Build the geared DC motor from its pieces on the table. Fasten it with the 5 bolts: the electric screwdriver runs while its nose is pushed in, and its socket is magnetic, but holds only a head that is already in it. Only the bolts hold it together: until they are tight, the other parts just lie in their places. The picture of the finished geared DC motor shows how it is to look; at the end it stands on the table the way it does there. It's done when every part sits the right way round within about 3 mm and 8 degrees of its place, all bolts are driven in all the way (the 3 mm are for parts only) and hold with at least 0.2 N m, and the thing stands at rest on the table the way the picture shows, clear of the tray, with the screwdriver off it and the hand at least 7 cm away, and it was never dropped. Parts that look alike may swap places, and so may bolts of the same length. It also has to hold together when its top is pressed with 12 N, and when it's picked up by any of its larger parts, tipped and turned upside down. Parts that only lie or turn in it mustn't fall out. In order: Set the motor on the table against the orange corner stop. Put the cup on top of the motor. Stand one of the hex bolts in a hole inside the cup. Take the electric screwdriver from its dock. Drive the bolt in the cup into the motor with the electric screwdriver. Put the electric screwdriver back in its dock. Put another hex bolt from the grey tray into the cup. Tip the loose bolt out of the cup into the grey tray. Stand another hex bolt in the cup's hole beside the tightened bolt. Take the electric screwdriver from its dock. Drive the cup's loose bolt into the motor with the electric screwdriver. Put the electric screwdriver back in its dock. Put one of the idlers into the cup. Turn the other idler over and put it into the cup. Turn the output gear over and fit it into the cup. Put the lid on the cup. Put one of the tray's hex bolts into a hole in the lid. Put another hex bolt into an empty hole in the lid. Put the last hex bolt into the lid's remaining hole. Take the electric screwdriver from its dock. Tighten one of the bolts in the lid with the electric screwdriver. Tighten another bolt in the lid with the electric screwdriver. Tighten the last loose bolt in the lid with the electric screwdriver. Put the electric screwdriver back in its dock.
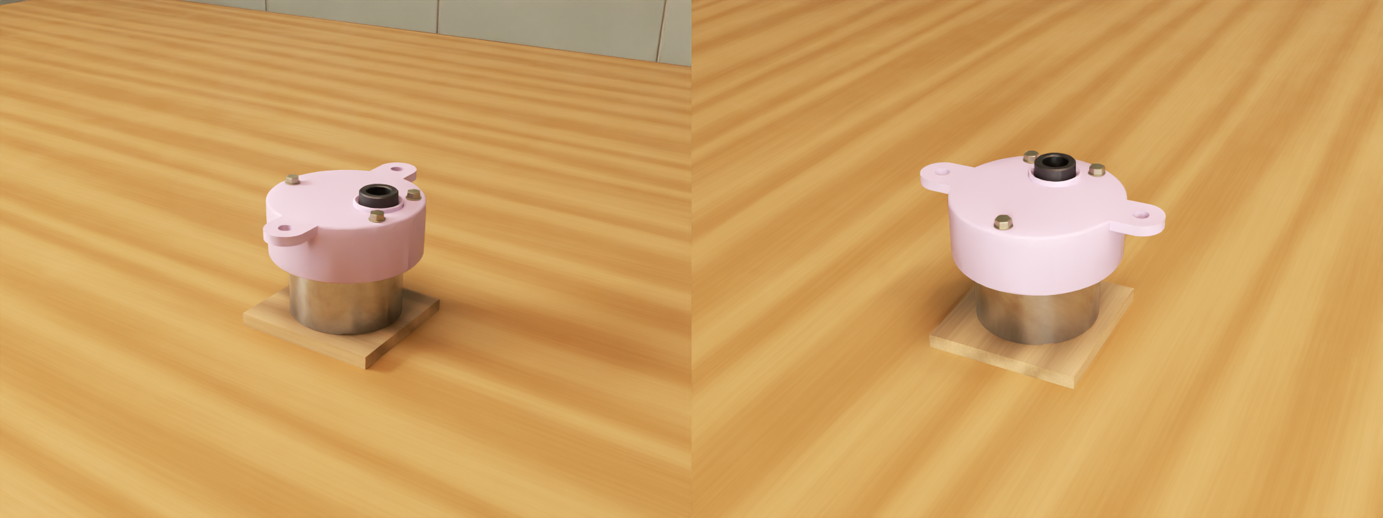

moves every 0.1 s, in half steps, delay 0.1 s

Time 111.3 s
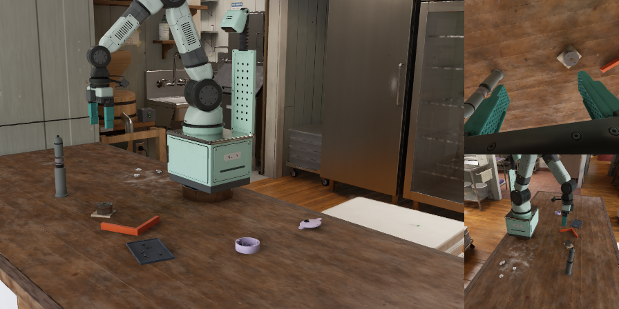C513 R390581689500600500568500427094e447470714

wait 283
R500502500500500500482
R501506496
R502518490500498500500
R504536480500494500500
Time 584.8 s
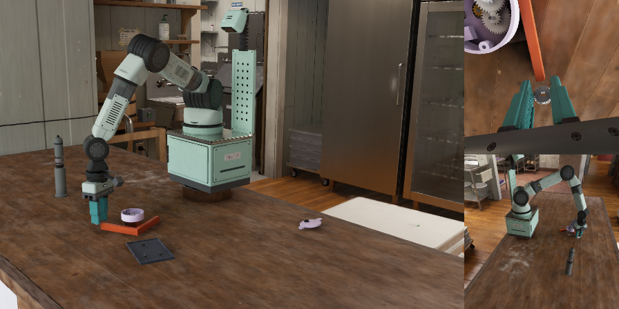C513 R400646630500600500463500407025e437518651

hold
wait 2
R502500498
R507500495
R511498496
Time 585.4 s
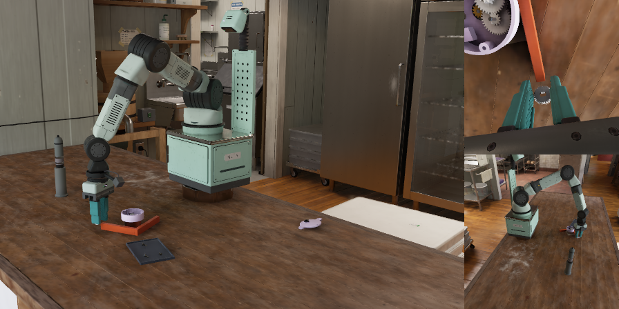C513 R400646630500600500463500407025e438518651

R509498498
R507498497
R507496497
R509494498
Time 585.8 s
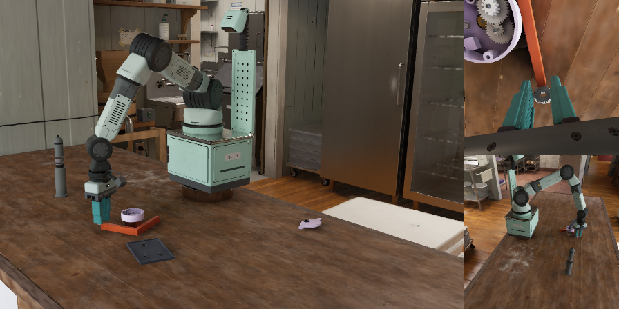C513 R402646629500600500463500407025e439517651

R509494498
R509496498
R509498498
R507500497
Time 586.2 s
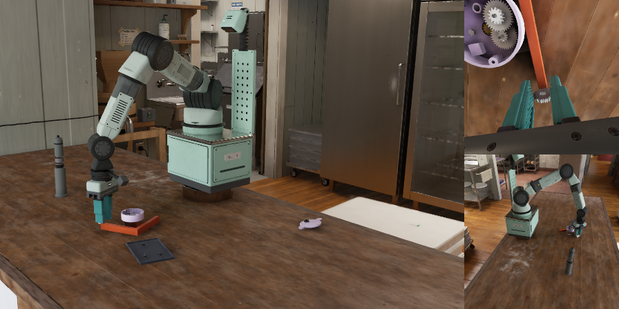C513 R404644629500600500463500407026e440516651

R507500497
R507502497
R507502497
R507504497
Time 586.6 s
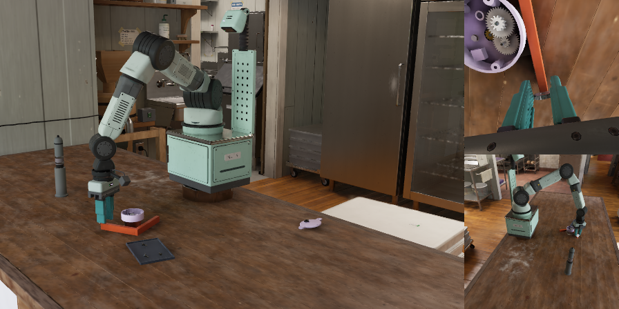C513 R405644629499600500463500407026e441516650

R507506497
R505506497
R502506498
R502506498
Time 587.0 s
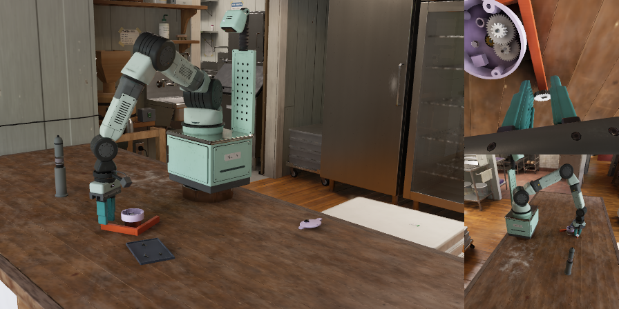C513 R406645628499600500463500407026e442516650

hold
R500502500
hold
hold
hold
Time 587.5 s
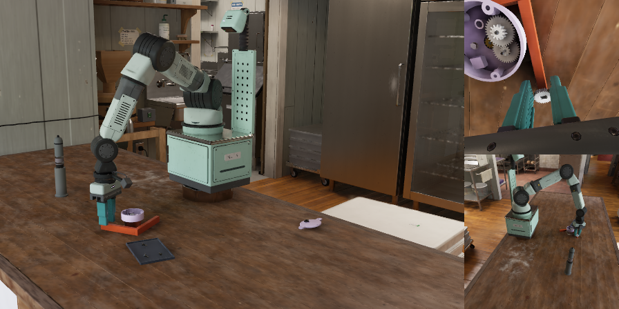C513 R406646628500600500463500407025e442517650

hold
R500498500
R498492500
R491478504e505488503
R482470509
R464482517
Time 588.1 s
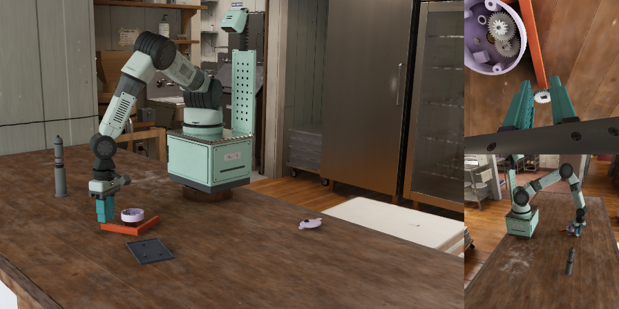C513 R405644628500600500463500407025e442516650

R444504525
R439522528
R450528525
R466530518
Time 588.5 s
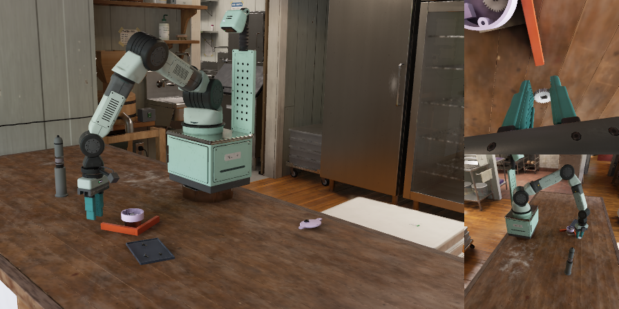C513 R395644633500600500463500407025e436516653

R482526509
R493518503
R498508500
R502506498
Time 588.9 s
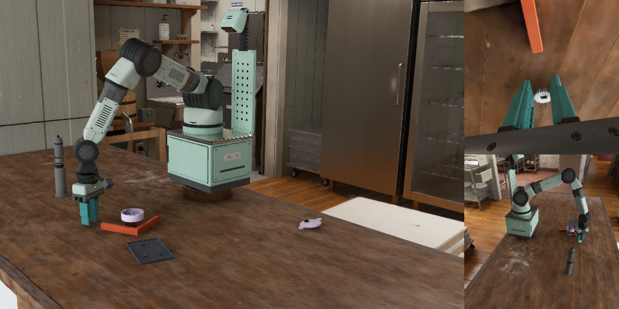C513 R391649635500600500463500407025e431521653

R507508497
hold
R502504500
hold
